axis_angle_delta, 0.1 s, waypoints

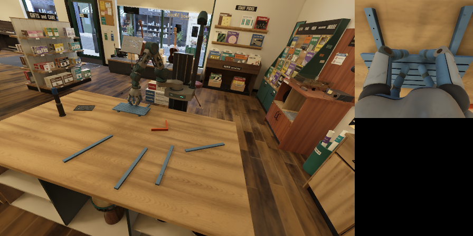R 409 -310 45, 0 -6 -100, 69 73 -4, 41, tips 0 -30 158, 30 0 158, 0 30 157, -30 0 157. Base. Camera 1578 340 695, -84 -16 -51, -24 96 10

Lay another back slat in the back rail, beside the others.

position: 0.0 0.0 0.0; rotation: 0.21 -0.03 0.98 0.6; gripper: 4.5; thumb: 0.0 -0.2 0.0; index: 0.3 0.0 0.0; middle: 0.0 0.2 0.0; ring: -0.3 0.0 0.0
base: 0.0 0.0 0.0
